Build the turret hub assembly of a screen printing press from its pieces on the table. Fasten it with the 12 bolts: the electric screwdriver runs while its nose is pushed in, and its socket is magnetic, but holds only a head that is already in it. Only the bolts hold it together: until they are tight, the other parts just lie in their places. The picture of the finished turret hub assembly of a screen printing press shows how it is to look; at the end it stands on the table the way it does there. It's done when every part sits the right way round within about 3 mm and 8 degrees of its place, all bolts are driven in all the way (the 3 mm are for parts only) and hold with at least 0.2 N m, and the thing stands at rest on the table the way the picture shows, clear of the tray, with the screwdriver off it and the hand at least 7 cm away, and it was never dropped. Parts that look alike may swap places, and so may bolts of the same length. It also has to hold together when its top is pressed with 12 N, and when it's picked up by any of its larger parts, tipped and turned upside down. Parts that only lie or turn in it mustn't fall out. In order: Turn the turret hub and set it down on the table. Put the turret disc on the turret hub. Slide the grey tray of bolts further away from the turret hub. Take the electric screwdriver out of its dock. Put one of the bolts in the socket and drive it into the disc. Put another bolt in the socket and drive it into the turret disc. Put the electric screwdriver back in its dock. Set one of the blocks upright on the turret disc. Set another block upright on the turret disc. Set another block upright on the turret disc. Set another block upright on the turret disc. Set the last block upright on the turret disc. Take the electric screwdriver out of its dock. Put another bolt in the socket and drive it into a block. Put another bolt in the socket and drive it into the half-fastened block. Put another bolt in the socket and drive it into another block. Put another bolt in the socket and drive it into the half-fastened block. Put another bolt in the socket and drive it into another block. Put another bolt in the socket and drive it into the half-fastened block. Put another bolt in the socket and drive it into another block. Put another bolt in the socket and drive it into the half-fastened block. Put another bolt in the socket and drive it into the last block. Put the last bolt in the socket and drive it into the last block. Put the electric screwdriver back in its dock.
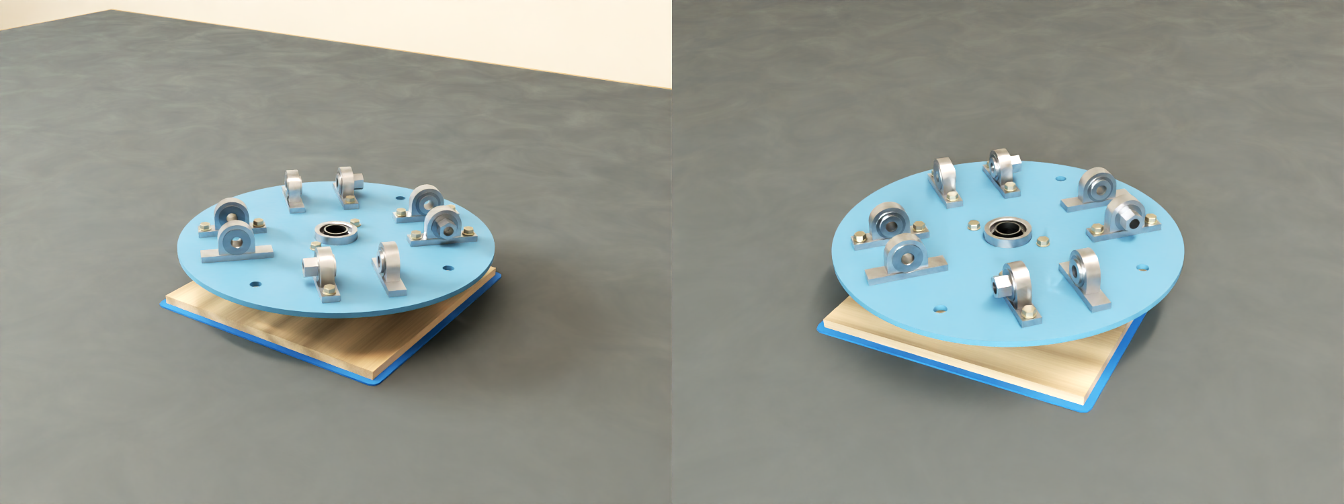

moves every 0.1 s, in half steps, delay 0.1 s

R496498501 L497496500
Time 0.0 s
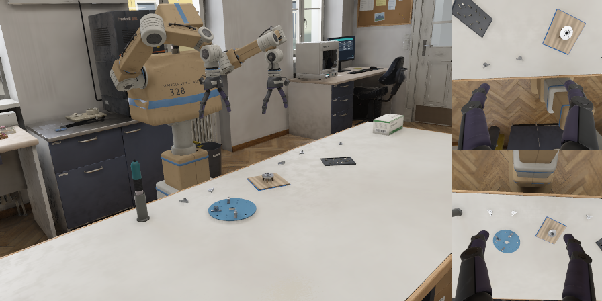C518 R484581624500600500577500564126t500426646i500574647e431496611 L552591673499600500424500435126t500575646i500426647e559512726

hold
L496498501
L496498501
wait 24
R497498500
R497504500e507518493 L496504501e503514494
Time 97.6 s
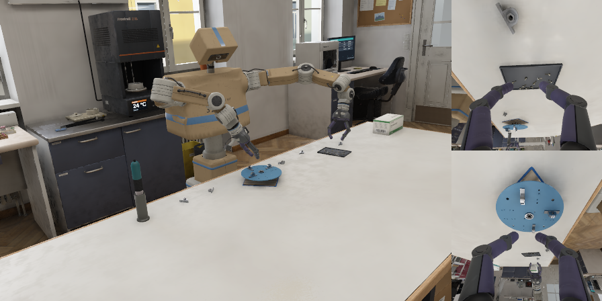C518 R523631625546584529448499585028t500478646i500522647e436552604 L639645720473590467577500436044t500530646i500469646e604563761

hold
hold
hold
hold
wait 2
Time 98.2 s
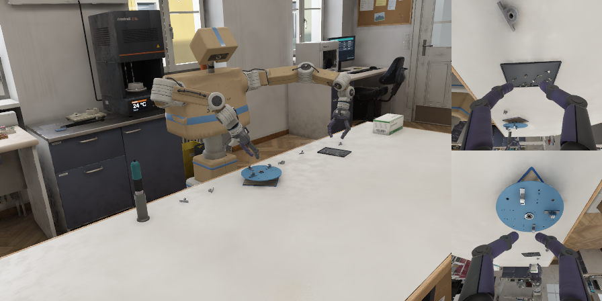C518 R523631625546584529448499585028t500478646i500522647e436552604 L639643720472590467577500436045t500530646i500469646e604562760

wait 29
R503498494
R513496482
R519496474
R521498470
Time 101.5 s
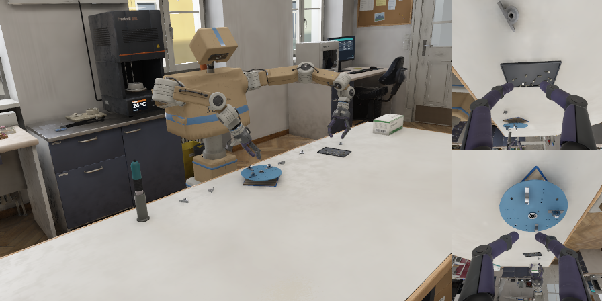C518 R525631623546584529448499585028t500478646i500522647e437553604 L639643720472590467577500436045t500530646i500469646e604563760

R521498472
R518496475 L496496501
R512496483
R508498488
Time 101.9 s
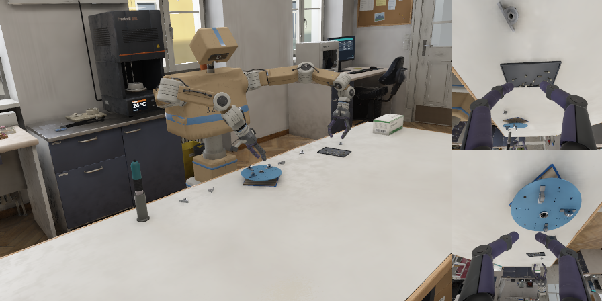C518 R530631617546584529448499585028t500478646i500522647e442553605 L639643720472590467577500436045t500530646i500469646e604563760

R503498492
hold
hold
hold
hold
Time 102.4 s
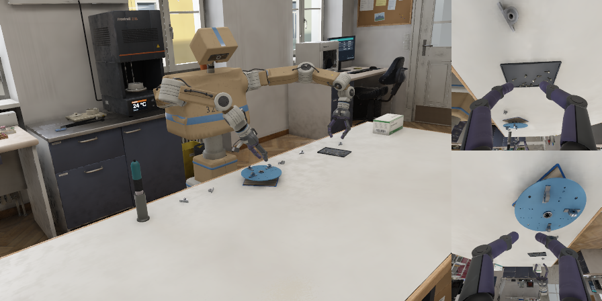C518 R531631616546584529448499585028t500478646i500522647e444554606 L639643720472590467577500436045t500530646i500469646e604563760

hold
B500497500
B500490500
B500480500
B500470500
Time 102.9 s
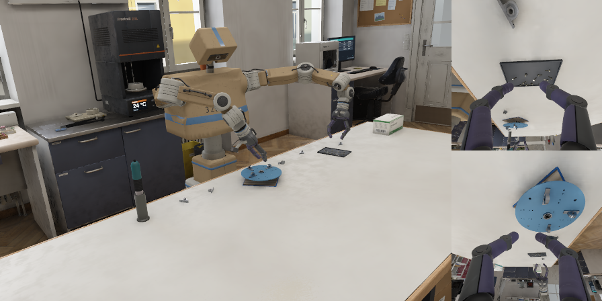C518 R529631614546584528448500585028t500478646i500522647e442554604 L637643719472590467577500436045t500530646i500469646e602562759

B500461500
B500453500
B500446500
B500439500
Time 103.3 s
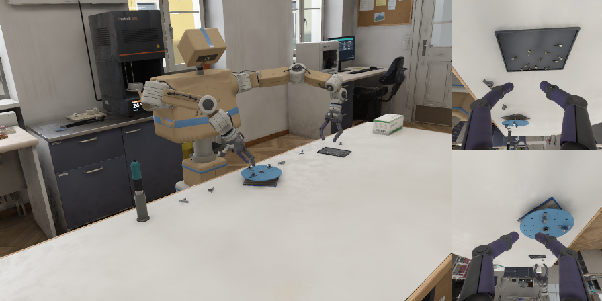C518 R515631602546584529448500585028t500478646i500522647e429554594 L623643707472590467577500436045t500530646i500469646e590562749

B500434500
B500432500
B500432500
B500433500
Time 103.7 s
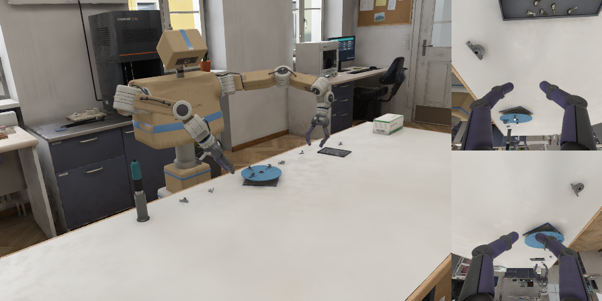C518 R493631583546584529448499585028t500478646i500522647e408554576 L601643688472590467577500436045t500530646i500469646e568562731

B500435500
B500437500
B500443500
B500450500
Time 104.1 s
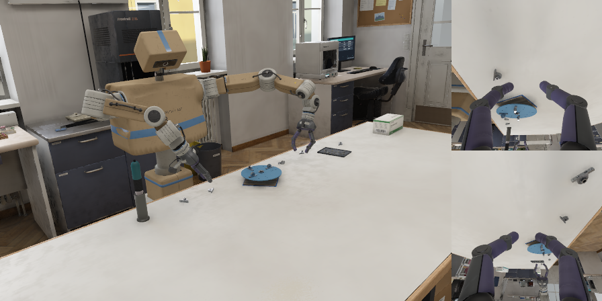C518 R472631566546584529448500585028t500478646i500522647e387553558 L580643671472590467577500436045t500530646i500469646e547563713

B500459500
B500467500
B500477500
B500487500
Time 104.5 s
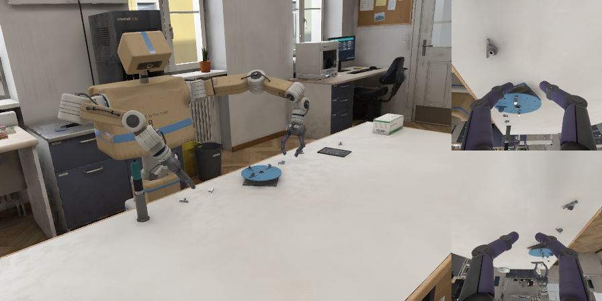C518 R459631555546584529448499585028t500478646i500522647e373553546 L567643660472590467577500436045t500530646i500469646e533563701

hold
hold
hold
hold
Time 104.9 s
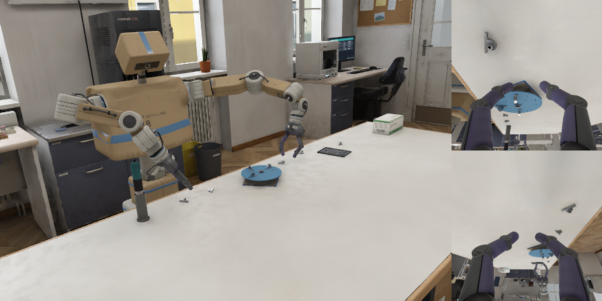C518 R458631554546584529448500585028t500478646i500522647e370554544 L566643659472590467577500436045t500530646i500469646e530563699

hold
hold
hold
hold
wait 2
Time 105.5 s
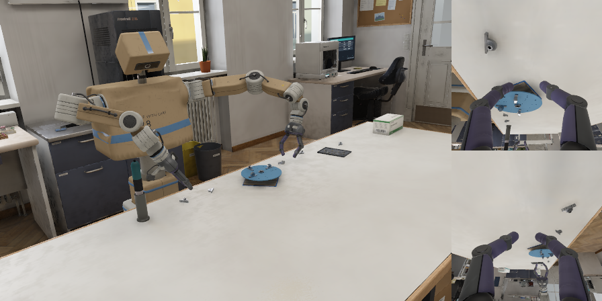C518 R458631554546584529448500585028t500478646i500522647e370553544 L566643659472590467577500436045t500530646i500469646e530563699

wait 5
Rt500496500i500503500
R491496481t500484500i500515500
R482492457t500482500i500517500
R476492435499502501500t500487500
R472492420
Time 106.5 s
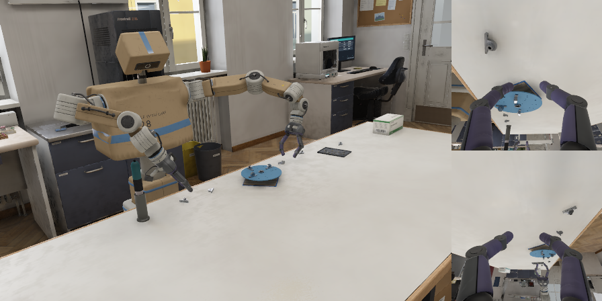C518 R456631549546584529448499585052t500465646i500533647e369553543 L566643659472590467577500436045t500530646i500469646e530563699

R467492411498502504500
R460488406498502504500
R448484415497504503500
R435480424496504504500
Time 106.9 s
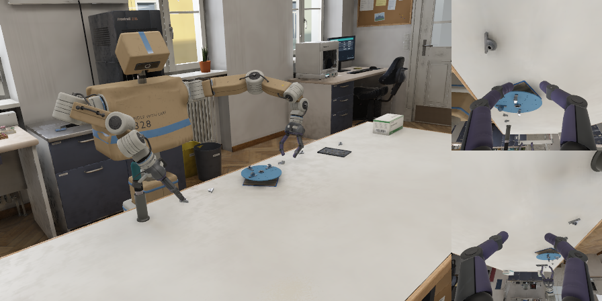C518 R450629531545585527449499586064t500460646i500539647e370553544 L566643659472590467577500436045t500530646i500469646e530563699

R422480439497504506500
R414482457497506506500
R406484481495506507500e442490494
R401482502497504508500
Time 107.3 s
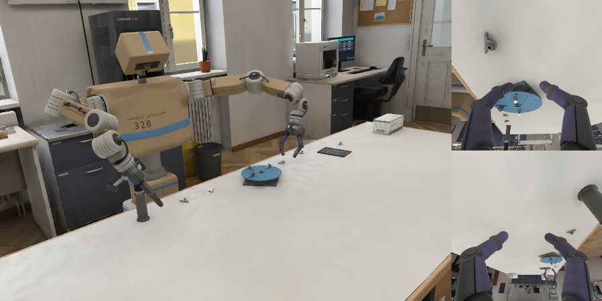C518 R434626517543587524453499588064t500459646i500540647e363550543 L566643659472590467577500436045t500530646i500469646e530563699

R404482526498504507500
R409482546498504507500
R420482563
R428484575498502504500
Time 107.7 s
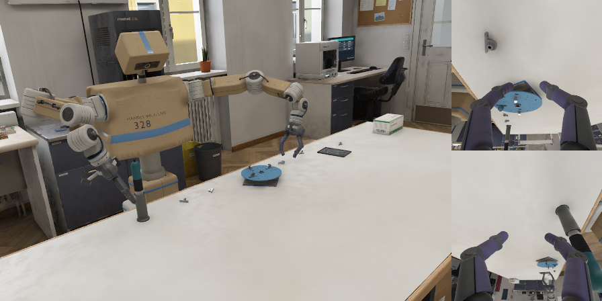C518 R414622520540590520456500590064t500459646i500540647e342547543 L566643659472590467577500436045t500530646i500469646e530562699

R437488580
R447490579501502504500
R459494573
R471500563500500503500
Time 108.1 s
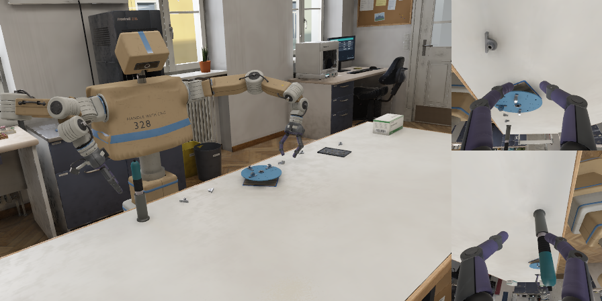C518 R400620536538591518458500591064t500459646i500540647e322550548 L566643659472590467577500436045t500530646i500469646e530563698

R492510548
R514518530
R518518516
R514510509
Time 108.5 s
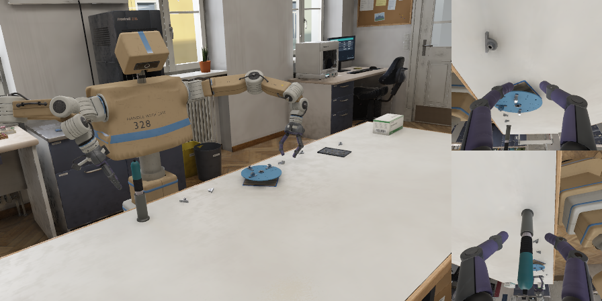C518 R398622546537591517458500591064t500459646i500540647e319552549 L566643659472590467577500436045t500530646i500469646e530563698

R505504506
hold
R499498501
hold
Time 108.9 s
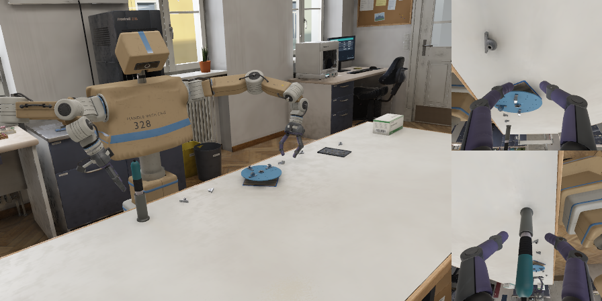C518 R400624548537591518458500591064t500459646i500540647e320552548 L566643658472590467577500436045t500530646i500469646e530563698

hold
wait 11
R507500505t500505500i500495500e514488498
R522502512501500501500
R532502517t500505500i500495500
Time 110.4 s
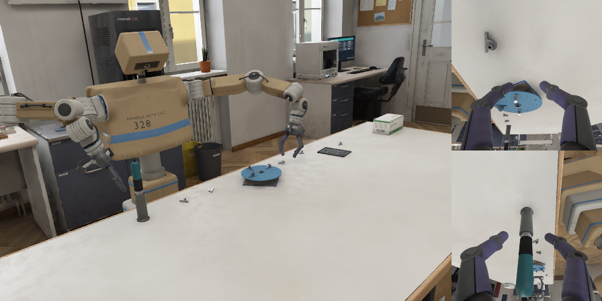C518 R401624548537591518458499591062t500460646i500539647e321551548 L566643658472590467577500436045t500530646i500469646e530563698

R533502515t500503500i500495499
R528500512t500512498i500483496
R521500511t500519495i500473492
R518498511t500499500i500503501
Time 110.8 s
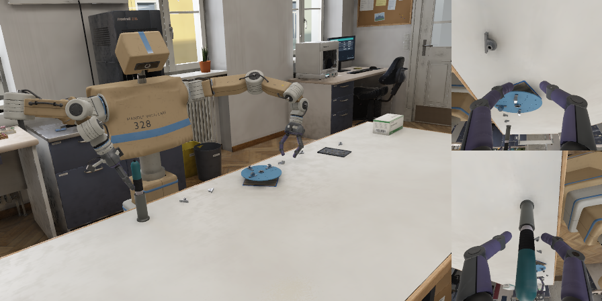C518 R408625551536591518458499591046t500468646i500530646e328549546 L566643658472590467577500436045t500530646i500469646e530563698

R515498510t500491502
R514498509i500517504
R512496508i500507501
R507496505
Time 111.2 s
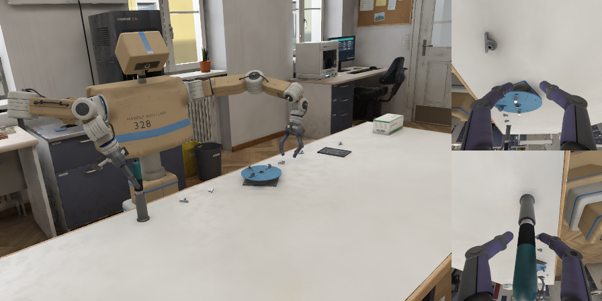C518 R412625553536591518458499591047t500468646i500531646e332548545 L566643659472590467577500436045t500530646i500469646e530563698

hold
R499498501
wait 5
Rt500505500i500495500
hold
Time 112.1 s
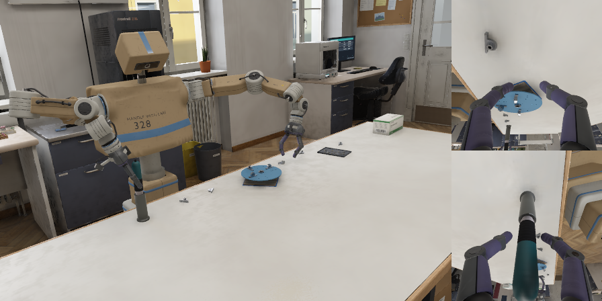C518 R413625553537591518458499591049t500467646i500533647e333548545 L566643659472590467577500436045t500530646i500469646e530563698

Rt500505500i500495500
Rt500505500i500495500
Rt500505500i500495500
Rt500505500i500495500
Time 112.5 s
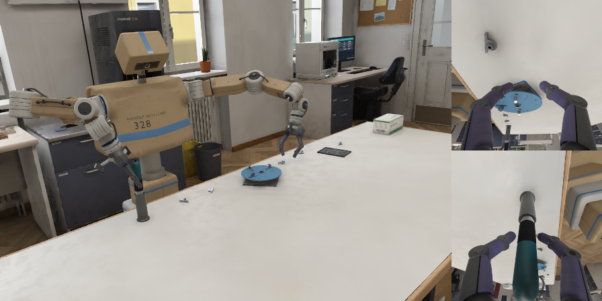C518 R413625553537591518458499591036t500474646i500526647e333548545 L566643659472590467577500436045t500530646i500469646e530563698

Rt500505500i500495500
Rt500505500i500495500
Rt500501500i500499500
Rt500510496i500484494
Rt500521490i500469485
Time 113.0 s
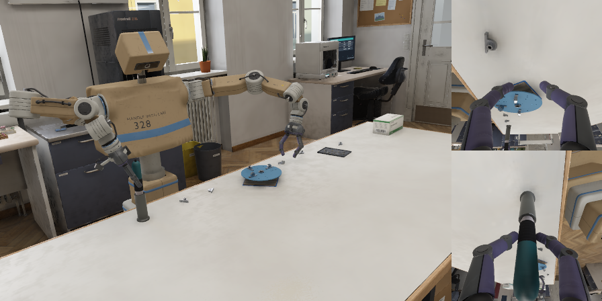C518 R413625553537591518458499591028t500478647i500523647e333548545 L566643659472590467577500436045t500530646i500469646e530563698

Rt500529485i500458476
Ri500459477
hold
Rt500527487
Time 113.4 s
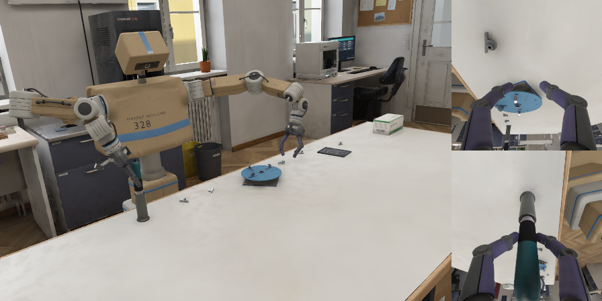C518 R413625553536591518458499591024t500480645i500521646e333548545 L566643658472590467577500436045t500530646i500469646e530563698

R499492501
R499478501
R499462501
R499448501
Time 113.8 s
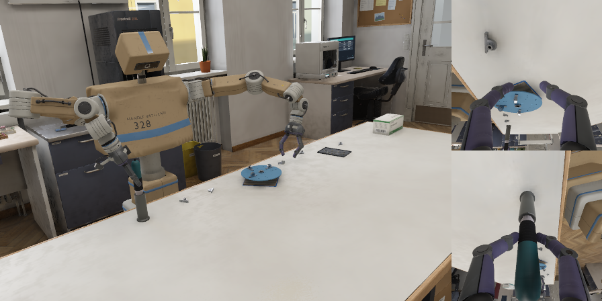C518 R413624553536591518458499591024t500481645i500521646e333547545 L566643658472590467577500436045t500530646i500469646e530563699

R497440500
R497430500
R497422500e501462516
R497424500
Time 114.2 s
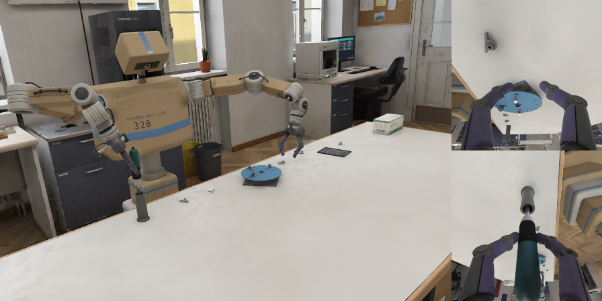C518 R413612553537591518458499591024t500481645i500521646e331542547 L566643659472590467577500436045t500530646i500469646e530563699

R497432500
R500446500
R500458500
R499470501
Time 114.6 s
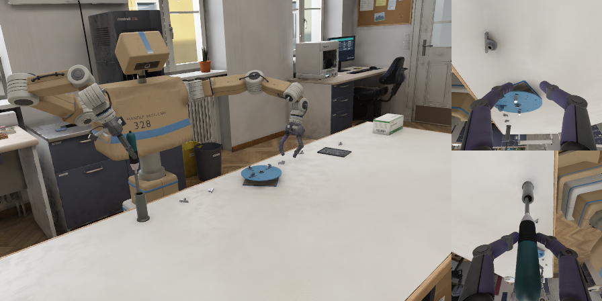C518 R413598553537591518458499591024t500481645i500521646e331536550 L566643659472590467577500436045t500530646i500469646e530563698

R499480501
R499490501
Ri500459476
R496496501
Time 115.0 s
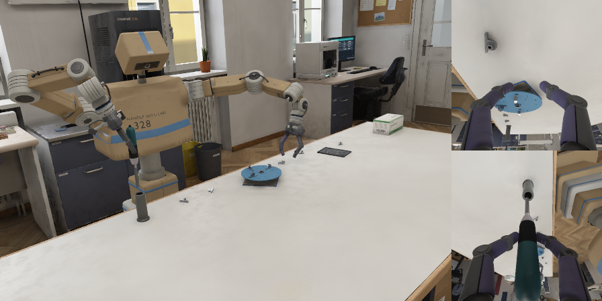C518 R413594553537591518458499591024t500481645i500521646e332534551 L566643659472590467577500436045t500530646i500469646e530563698

hold
hold
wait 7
L496486501
L497474503
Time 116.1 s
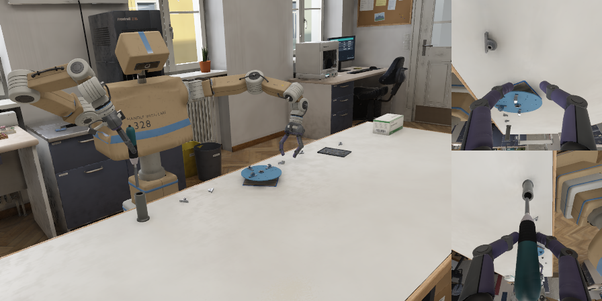C518 R413594553537591518458499591024t500481645i500521646e332534551 L566643659472590467577500436045t500530646i500469646e530563698

L499472501
L499478501
hold
hold
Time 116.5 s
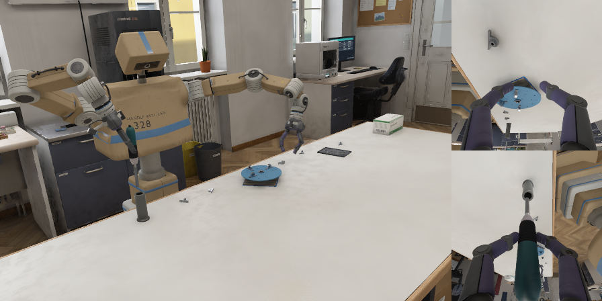C518 R413594553537591518458499591024t500481645i500521646e332534551 L566638659473590467577500436045t500530646i500469646e530560698

hold
L496496501
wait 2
Ri500458476 B500504500
B500512500
B500522500
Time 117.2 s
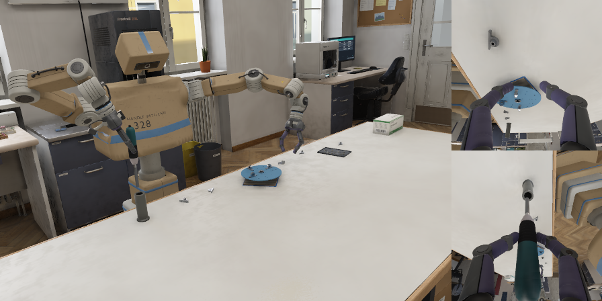C518 R413594553537591518458499591024t500481645i500521646e332534551 L566638659472590467577500436045t500530646i500469646e530560698

B500531500
B500538500
B500546500
L497498503 B500552500
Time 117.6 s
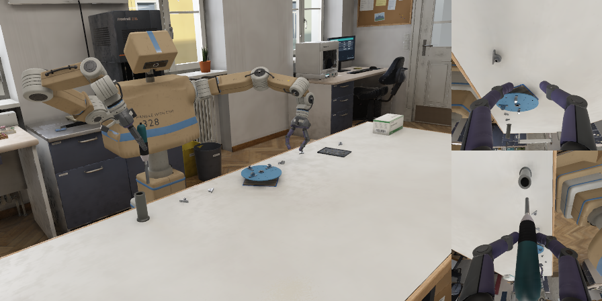C518 R423594561537591518458499591024t500481645i500521646e342534560 L576638667472590467577500436045t500530646i500469646e540560706

B500558500
B500562500
B500567500
B500569500
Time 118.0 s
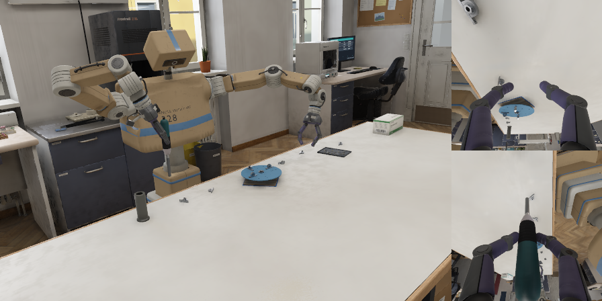C518 R442594577537591518458499591024t500481645i500521646e361534575 L595638683472590467577500436045t500530646i500469646e559560723

B500570500
B501569500
B501568500
B500568500
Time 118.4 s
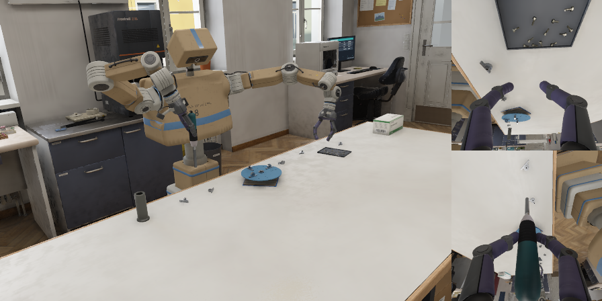C518 R465594597537591518458499591024t500481645i500521646e384534594 L618638702472590467577500436045t500530646i500469646e582560742

B500563500
B500557500
B500552500
B500545500
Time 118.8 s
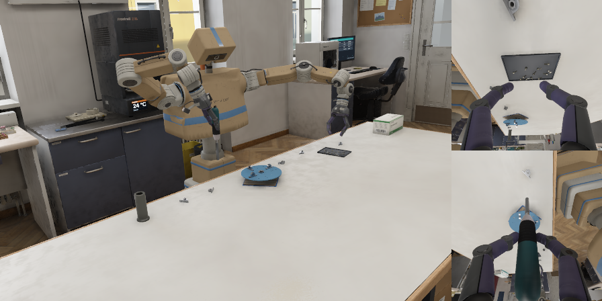C518 R486594614536591518458499591024t500481645i500521646e405534612 L639639720472590467577500436045t500530646i500469646e603560759

B500538500
Rt500526488 B500529500
B500521500
B500512500
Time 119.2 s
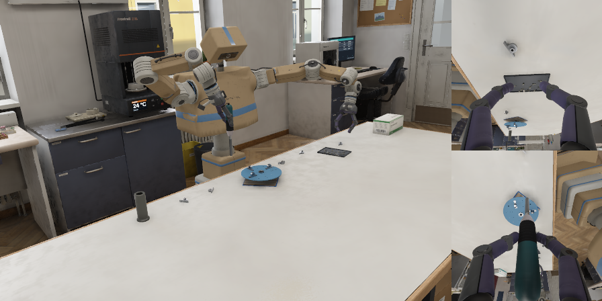C518 R499594625536591518458499591024t500481645i500521646e417534623 L652638731472590467577500436045t500530646i500469646e616560770

hold
Rt500527487
hold
hold
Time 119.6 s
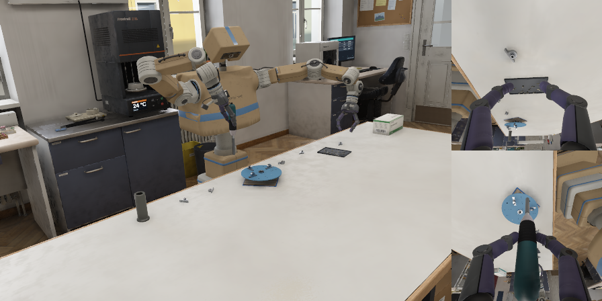C518 R501594627537591518458499591024t500480645i500521646e420534625 L654638733472590467577500436045t500530646i500469646e618560772

hold
hold
hold
hold
hold
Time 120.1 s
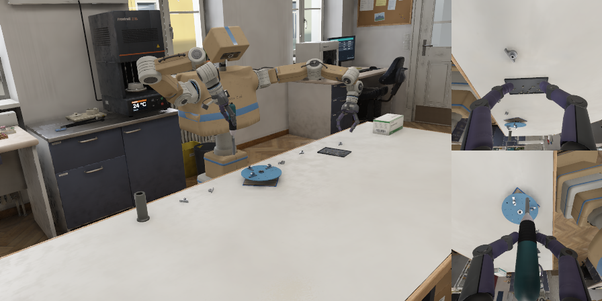C518 R501594627537591518458499591024t500480645i500521646e420534625 L654638733472590467577500436045t500530646i500469646e618560772

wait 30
Lt500506502i500494502
Lt500521504i500480504
Lt500534502i500466502
Lt500535498i500465498
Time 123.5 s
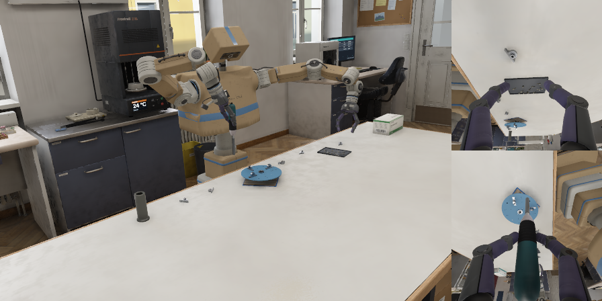C518 R501594627537591518458499591024t500480645i500521646e420534625 L654638733472590467577500436071t500544649i500457650e618560772

Li500475496
Lt500511497
Lt500504499
hold
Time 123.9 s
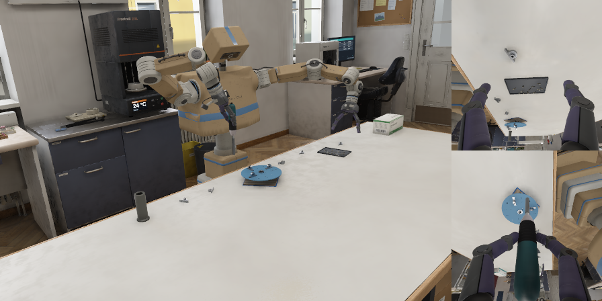C518 R501594627537591518458499591024t500480645i500521646e420534625 L654638733472590467577500436126t500574646i500427647e618560772

hold
hold
L494498500t500496500i500504500
L484500485503512492500t500488500i500512500
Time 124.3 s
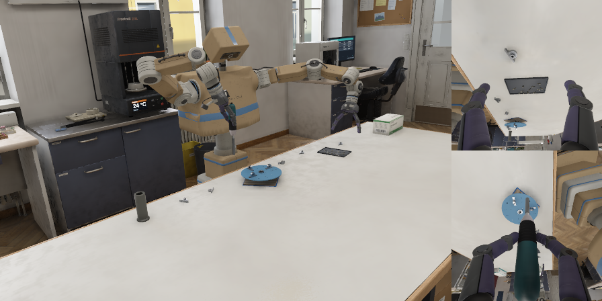C518 R501594627537591518458499591024t500480645i500521646e420534625 L654638733472590467577500436126t500575646i500426647e618560772

L470504465508528479500t500488500i500512500
Rt500526488 L458506446513542469500t500490500i500511500
L452508433514552465500t500493500i500511500
L450508432517552468500t500495500i500511500
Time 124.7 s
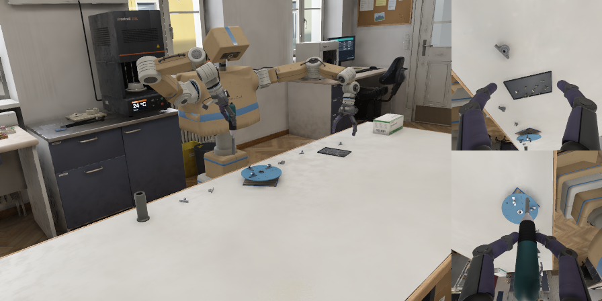C518 R501594627537591518458499591024t500480645i500521646e420534625 L648640724481596479559494419103t500561647i500441647e618557773

L454508439517546474500t500495500i500511500
L462508450515540478500t500494499i500511498
L472506464513532485500t500493500i500511494
L480504475510524490500t500492499i500512488
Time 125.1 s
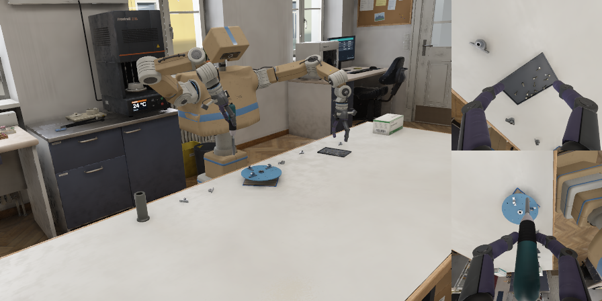C518 R501594627537591518458499591024t500480645i500521646e420534625 L640643711495600495528496404081t500553646i500455646e615554761

L487500482507516493500t500492499i500512486e491508467
L492498494t500492496i500511490
Lt500492492i500510495
Ri500459475 L497498503500500500500t500491489i500510498
